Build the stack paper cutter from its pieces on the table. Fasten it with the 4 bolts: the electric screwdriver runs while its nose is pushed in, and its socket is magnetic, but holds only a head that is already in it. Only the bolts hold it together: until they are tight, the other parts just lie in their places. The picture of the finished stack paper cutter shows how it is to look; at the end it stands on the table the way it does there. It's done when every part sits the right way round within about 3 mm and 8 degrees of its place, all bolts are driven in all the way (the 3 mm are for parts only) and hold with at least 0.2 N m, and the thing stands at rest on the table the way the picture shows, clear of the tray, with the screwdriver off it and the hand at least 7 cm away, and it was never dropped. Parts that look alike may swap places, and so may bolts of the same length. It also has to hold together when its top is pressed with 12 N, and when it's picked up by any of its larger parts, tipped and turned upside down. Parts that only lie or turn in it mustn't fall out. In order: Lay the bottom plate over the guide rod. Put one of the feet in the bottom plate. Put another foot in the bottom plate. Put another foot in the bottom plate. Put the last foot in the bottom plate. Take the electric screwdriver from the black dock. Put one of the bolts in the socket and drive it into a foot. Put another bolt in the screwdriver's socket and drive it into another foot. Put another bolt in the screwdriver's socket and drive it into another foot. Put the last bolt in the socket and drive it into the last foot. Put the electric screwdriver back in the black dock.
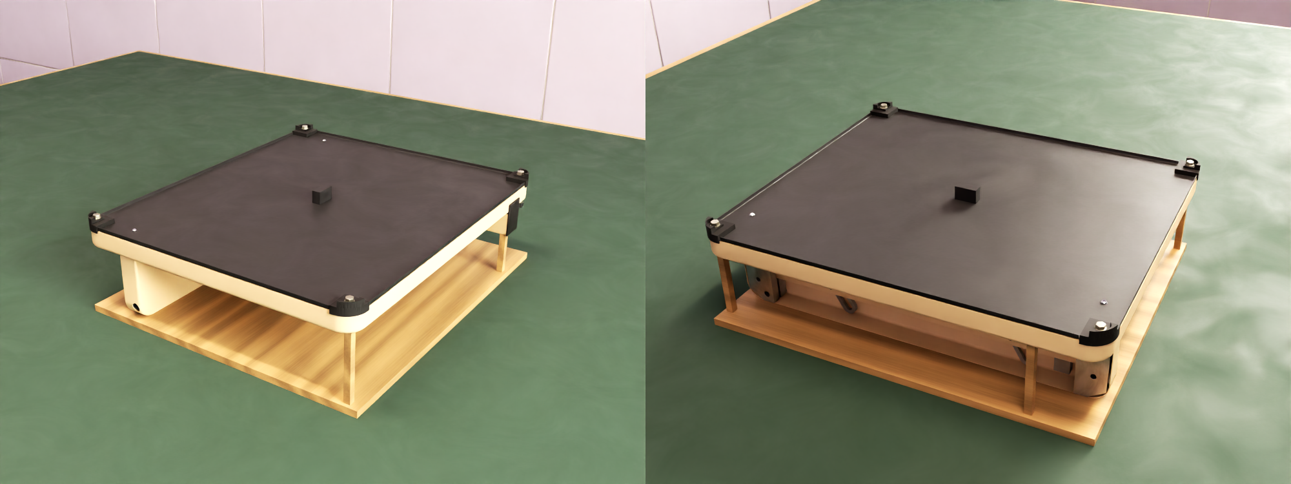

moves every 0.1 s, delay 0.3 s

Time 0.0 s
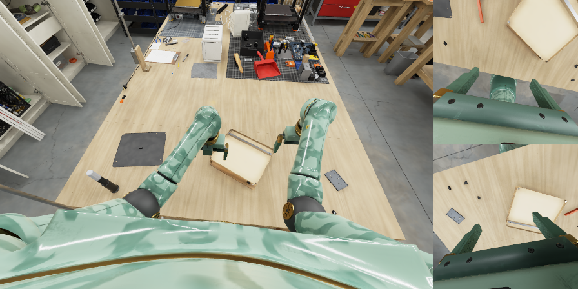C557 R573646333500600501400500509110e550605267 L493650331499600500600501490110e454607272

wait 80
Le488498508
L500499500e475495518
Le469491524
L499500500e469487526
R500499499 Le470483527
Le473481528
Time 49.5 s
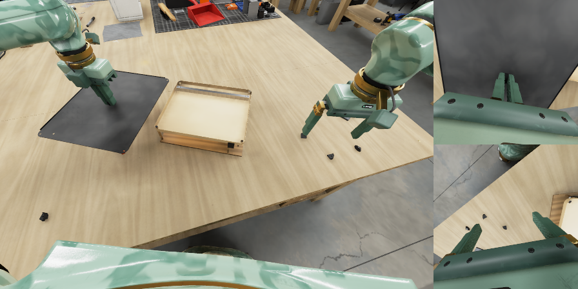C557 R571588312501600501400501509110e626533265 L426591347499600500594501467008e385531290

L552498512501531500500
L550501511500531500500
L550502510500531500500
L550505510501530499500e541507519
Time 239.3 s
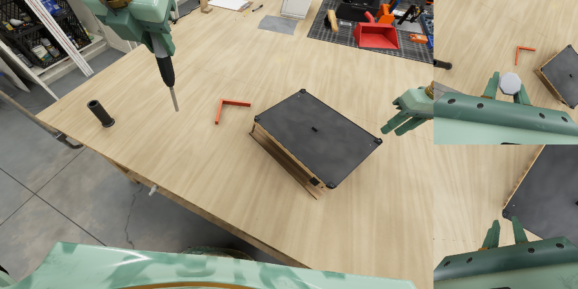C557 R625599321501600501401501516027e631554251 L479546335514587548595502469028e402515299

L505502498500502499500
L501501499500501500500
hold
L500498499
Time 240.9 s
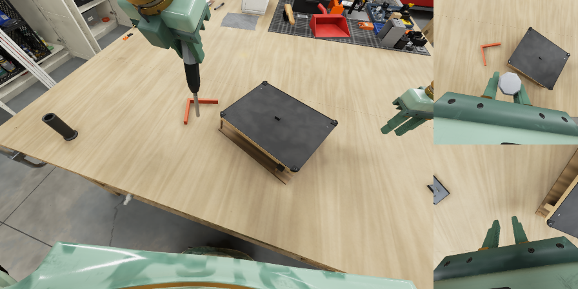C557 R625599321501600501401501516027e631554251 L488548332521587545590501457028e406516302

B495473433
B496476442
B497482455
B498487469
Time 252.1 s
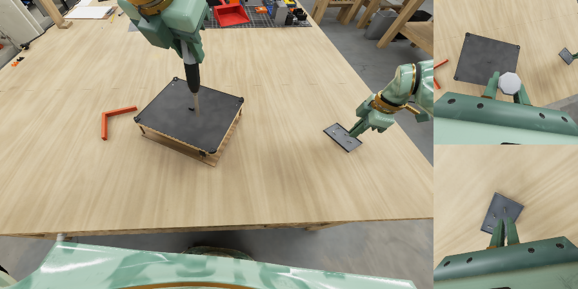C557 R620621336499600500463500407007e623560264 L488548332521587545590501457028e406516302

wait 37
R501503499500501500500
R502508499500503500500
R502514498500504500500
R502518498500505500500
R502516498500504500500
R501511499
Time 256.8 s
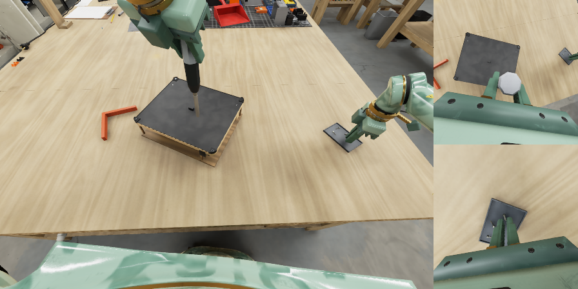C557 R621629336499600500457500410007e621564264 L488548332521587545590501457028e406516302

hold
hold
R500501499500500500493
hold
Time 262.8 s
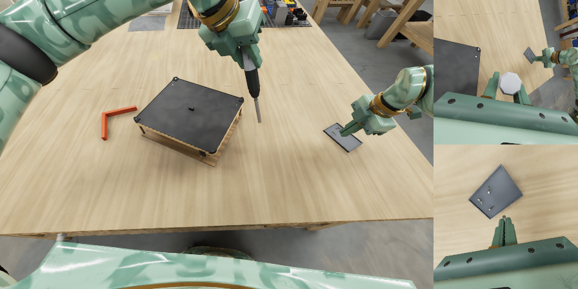C557 R605618335483598513519516403002e627560255 L525560343558579519575458449028e429540312

R466493497521461502500
R466493496522462501500 L500498499
R465492496524462500500 L499499499500500499500
R465493495526463499500
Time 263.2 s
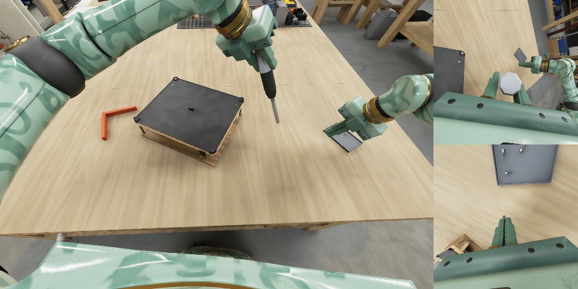C557 R590615334468592523567539437002e629561250 L532562345563576516571451449028e432542312

R465493495528465498500
R465493495529466497500
R465492495530468496500
R465492496531469495500
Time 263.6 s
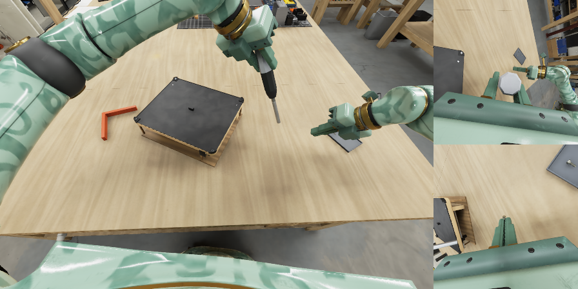C557 R575612332454582533587550497002e630563246 L531562345564575516571451449028e432543312

R466492496531471494500
R468492495530474494500
R474493496527479494500
R481495497520485496500
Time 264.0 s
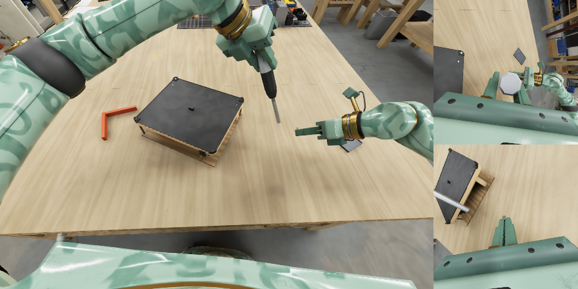C557 R560608331442570542577531556002e630566244 L531562345564575516571451449028e432543312

R487496498512491498500
R494498498506496499500
hold
hold
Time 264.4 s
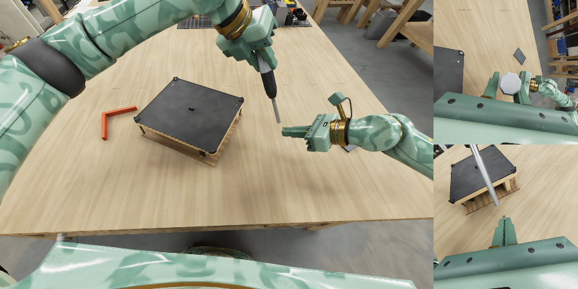C557 R550606329434559547559503580002e629568244 L531562345564575516571451449028e432543312

hold
hold
hold
hold
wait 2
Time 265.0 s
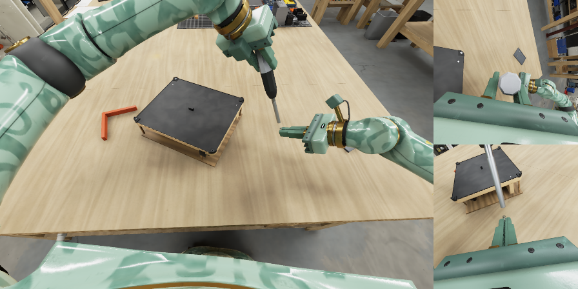C557 R549605329434558547558500582002e629568243 L531562345564575516571451449028e432543312

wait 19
R499499500500499500506
R498497502
R496494504
R496492504
R496491504
R496491503
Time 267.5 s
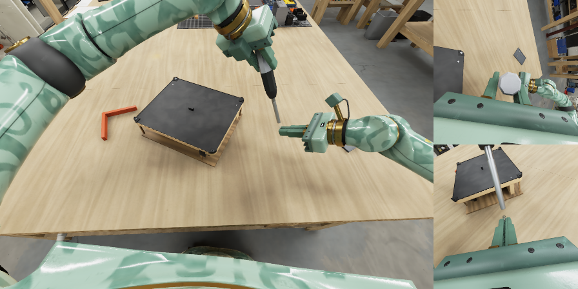C557 R548604330433558547557500582002e628568245 L531562345564575516571451449028e432543312

R496493502
R496493502
R496491502
R496491502
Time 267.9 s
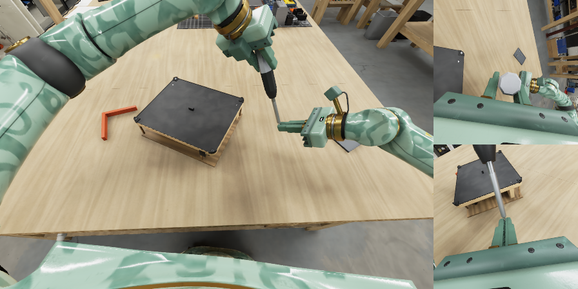C557 R547601331434558546557500582002e628568247 L531562345564576516571451449028e432542312

R496491502501500501506
hold
hold
hold
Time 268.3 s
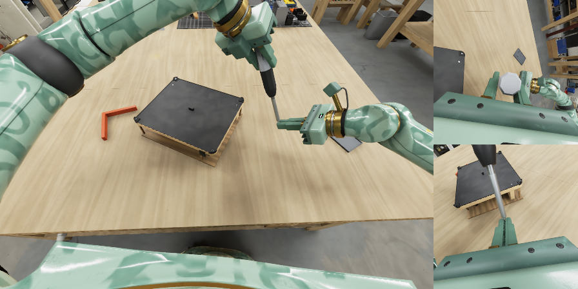C557 R546600332434559546557500582002e627568248 L531561346564575516571451449028e432542312

hold
R499498500
R500501499501500500506
R501502498
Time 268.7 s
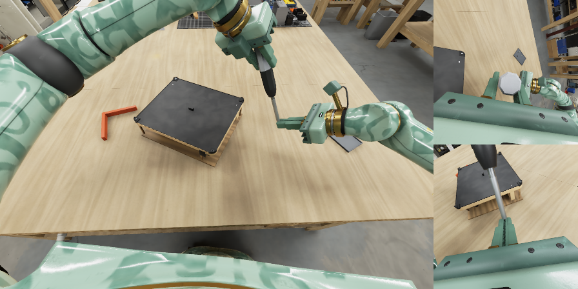C557 R546599332434559546557500582003e627568248 L531561346564575516571451449028e432542312

R501502498
hold
R500501499
hold
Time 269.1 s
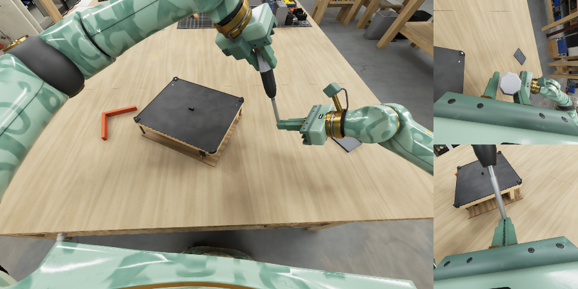C557 R546601332434559547558500582002e628568247 L531562345564576516571451449028e432542312

hold
hold
hold
hold
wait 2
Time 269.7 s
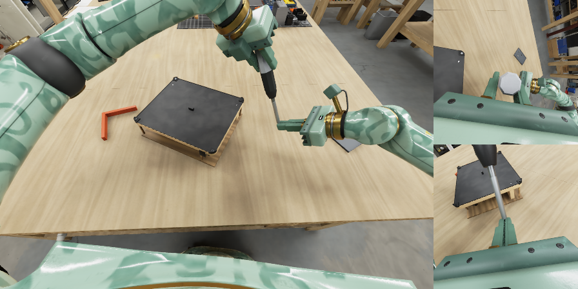C557 R546601332434558547558500582002e628568247 L531562345563576516571451449028e432543312

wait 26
R500499500
hold
hold
L500498499499500499500
hold
hold
hold
hold
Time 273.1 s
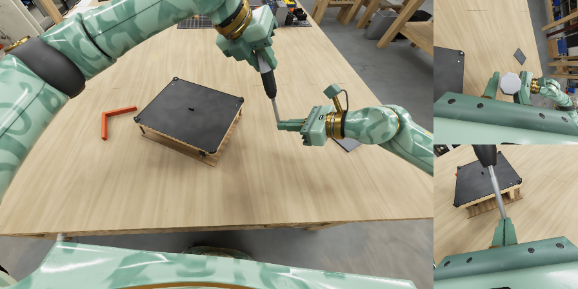C557 R546601332434559547557500582002e628568247 L531562345563576516571451449028e432542312

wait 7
R499500499500500500515
R499500499500500500507
hold
hold
hold
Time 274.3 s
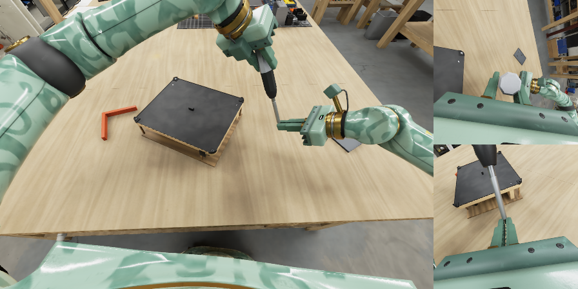C557 R546601332434558547557500582014e628568247 L532562345564575515571451449028e432543312

R503498498
R506497496
R513498494498501499500 L498496501501500500500
R521499493496502498500 L496493504501500501500
R531502496491504495500 L494491512504499505500
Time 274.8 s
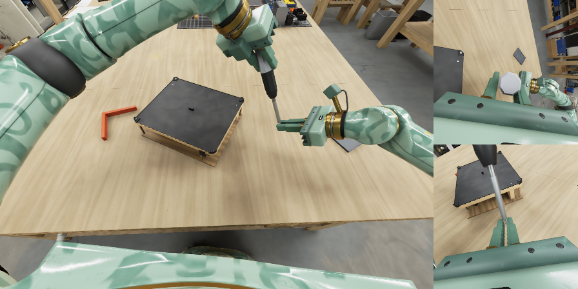C557 R547601331434559547558500582007e628568246 L531562345564575515571450449028e432543312

R541507500487506492500 L493491522507499510500
R546512506482508490500 L492493535511498516500
R548516510479510488500 L492496543514497521500
R549516512479512486500 L492499543514497521500
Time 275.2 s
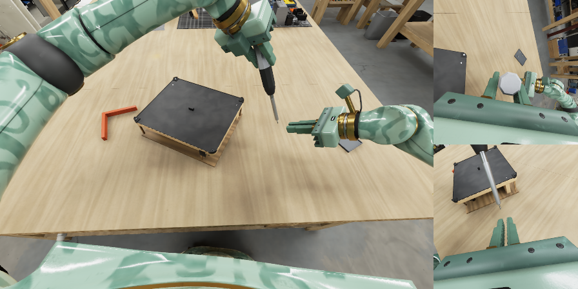C557 R558601330439566544561504579007e631562243 L530560349560578519573456448028e434538312

R550515511480513484500 L492500536513497518500
R551515511480514484500 L494501524510498512500
R551516511481514483500 L496502513506499507500
R551516511482514482500 L498502506
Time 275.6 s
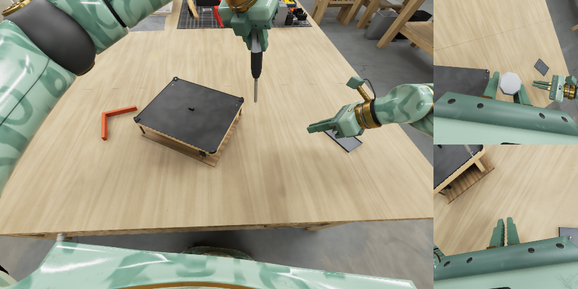C557 R578608334458586530574514566007e630559250 L527559366535587535583488445028e447529312

R548516511484514482500
R542514509487513484500
R533512507491510487500
R522509505494506491500
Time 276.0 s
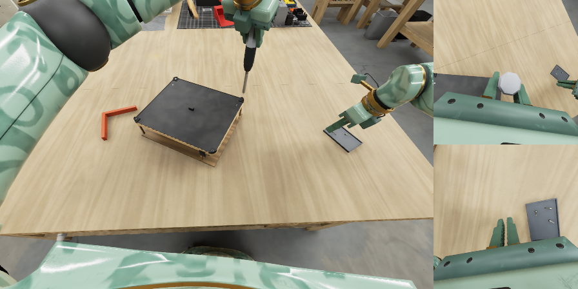C557 R600616338483598510588510546007e625556262 L525560372527587542584500446028e451529311

R511507503497503495500
R504504501
hold
R500500500
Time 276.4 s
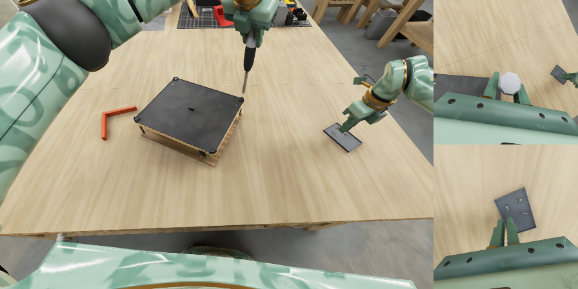C557 R612621341498600499594502534007e620556269 L525560372527587542584500446028e450529311

R500500500500500499500
hold
hold
R499499499 L499498499501500501500
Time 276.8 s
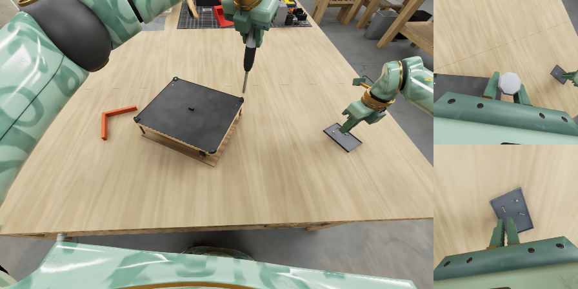C557 R613622341500600499594501534007e620556269 L525560372527587542584500446028e451529311

hold
L500498499500500500500
hold
hold
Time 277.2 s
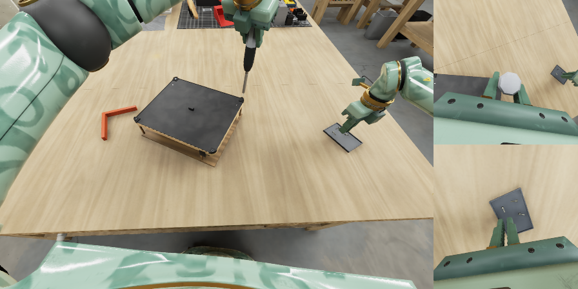C557 R613622341500600499594500534007e620556269 L525560372526587543584501446028e451529311

hold
hold
hold
hold
